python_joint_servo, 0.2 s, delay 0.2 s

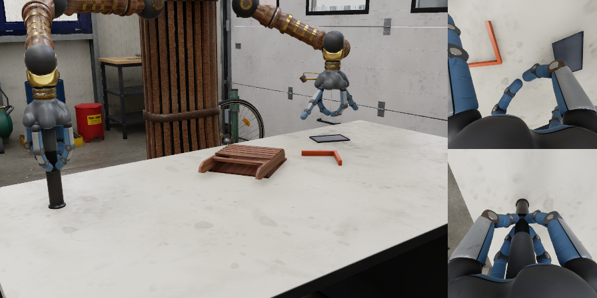R joints 75 92 -118 65 105 -66 -59, 597 -794 891, -1 0 -100, 70 71 -1, 23, tips 0 -23 179, 22 0 179, 0 19 179, -20 0 180. L joints 57 64 -90 110 65 -99 52, 626 255 899, 0 0 -100, -100 -2 0, 7, tips 0 14 163, 143 0 160, 0 -13 163, -143 0 160. Torso joints 359. Base. Camera 1903 -1074 1266, -81 53 -27, 55 84 -2
right.servo_j([1.305, 1.612, -2.054, 1.135, 1.824, -1.158, -1.027])
right.gripper.move(0.023)
right.move_thumb(0.000, -0.023, 0.179)
right.move_index(0.022, 0.000, 0.179)
right.move_middle(0.000, 0.019, 0.179)
right.move_ring(-0.020, 0.000, 0.180)
left.servo_j([0.988, 1.113, -1.568, 1.917, 1.133, -1.726, 0.911])
left.gripper.move(0.007)
left.move_thumb(0.000, 0.014, 0.163)
left.move_index(0.143, 0.000, 0.160)
left.move_middle(0.000, -0.013, 0.163)
left.move_ring(-0.143, 0.000, 0.160)
torso.move(0.359)
base.move(0.000, 0.000, 0.000)

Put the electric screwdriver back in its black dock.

right.servo_j([1.299, 1.601, -2.054, 1.120, 1.820, -1.157, -1.031])
right.gripper.move(0.008)
right.move_thumb(0.000, 0.008, 0.158)
right.move_index(-0.022, 0.000, 0.144)
right.move_middle(-0.001, -0.024, 0.143)
right.move_ring(0.026, 0.000, 0.144)
left.servo_j([0.985, 1.113, -1.568, 1.915, 1.133, -1.726, 0.911])
left.move_index(0.147, 0.000, 0.157)
left.move_middle(0.000, -0.013, 0.162)
left.move_ring(-0.147, 0.000, 0.156)
